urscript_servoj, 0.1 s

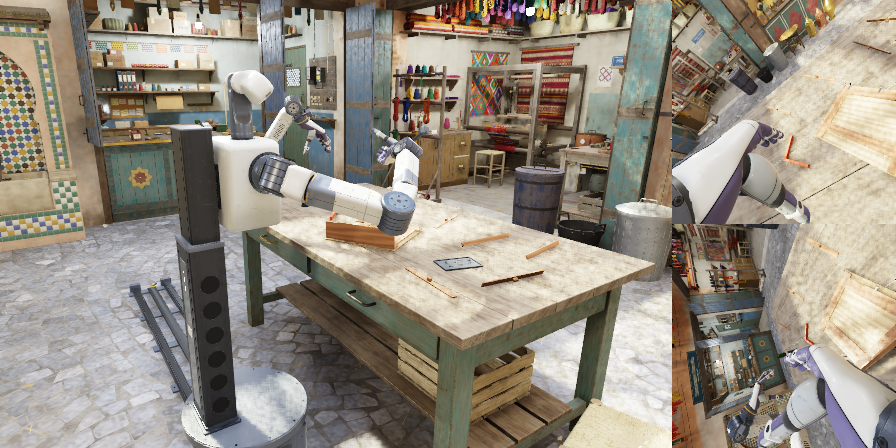R joints 66 44 -49 100 -59 42 -80, 566 -37 426, -16 91 37, 63 39 -67, 96, tips 15 -12 123, 21 106 124, 4 106 125, -13 107 122, -28 104 102. L joints 63 51 -16 110 60 -114 28, 521 346 352, 0 0 -100, -100 0 0, 96, tips 15 12 123, 21 -106 124, 4 -106 125, -13 -107 122, -28 -104 102. Torso joints 630. Base. Camera -483 -1405 609, 51 81 -28, 85 -53 -1
servoj([1.1538, 0.7710, -0.8525, 1.7510, -1.0278, 0.7364, -1.3967]) # right
rq_move(0) # right
set_thumb([0.015, -0.012, 0.123]) # right
set_index([0.021, 0.106, 0.124]) # right
set_middle([0.004, 0.106, 0.125]) # right
set_ring([-0.013, 0.107, 0.122]) # right
set_little([-0.028, 0.104, 0.102]) # right
servoj([1.0980, 0.8842, -0.2790, 1.9195, 1.0457, -1.9938, 0.4903]) # left
rq_move(0) # left
set_thumb([0.015, 0.012, 0.123]) # left
set_index([0.021, -0.106, 0.124]) # left
set_middle([0.004, -0.106, 0.125]) # left
set_ring([-0.013, -0.107, 0.122]) # left
set_little([-0.028, -0.104, 0.102]) # left
set_torso([0.630])
set_base([0.000, 0.000, 0.0000])

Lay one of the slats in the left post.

servoj([1.0654, 0.7863, -0.7984, 1.7490, -0.7568, 0.4975, -1.2585]) # right
